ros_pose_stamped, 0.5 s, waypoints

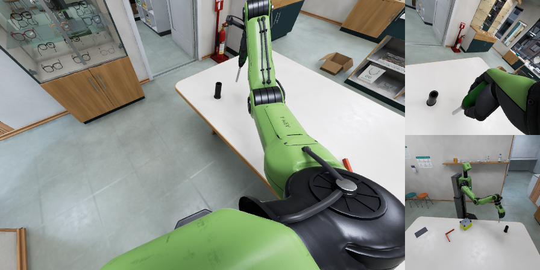R 670 -452 1075, 2 4 -100, 70 -72 -1, 28, tips 15 24 124, 23 66 125, 6 67 125, -10 43 55. Base. Head -22 56. Camera 118 -28 1434, 52 -21 -83, -38 -93 0
pose: {position: {x: 0.6700, y: -0.4519, z: 1.0750}, orientation: {x: -0.926, y: -0.376, z: -0.018, w: 0.015}}
gripper: {position: 0.0279}
thumb: {thumb_x: 0.0152, thumb_y: 0.0235, thumb_z: 0.1242}
index: {index_x: 0.0235, index_y: 0.0664, index_z: 0.1251}
middle: {middle_x: 0.0060, middle_y: 0.0665, middle_z: 0.1255}
ring: {ring_x: -0.0099, ring_y: 0.0430, ring_z: 0.0555}
base: {forward: 0.0000, left: 0.0000, turn_left: 0.000}
head: {pan: -0.385, tilt: 0.977}

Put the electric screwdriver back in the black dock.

pose: {position: {x: 0.6494, y: -0.4780, z: 1.0788}, orientation: {x: -0.938, y: -0.347, z: -0.010, w: 0.010}}
gripper: {position: 0.0132}
thumb: {thumb_x: 0.0186, thumb_y: 0.0563, thumb_z: 0.1122}
index: {index_x: 0.0211, index_y: 0.0498, index_z: 0.1195}
middle: {middle_x: 0.0060, middle_y: 0.0520, middle_z: 0.1192}
ring: {ring_x: -0.0098, ring_y: 0.0429, ring_z: 0.0554}
base: {forward: 0.0742, left: 0.0036, turn_left: 0.103}
head: {pan: -0.385, tilt: 0.975}
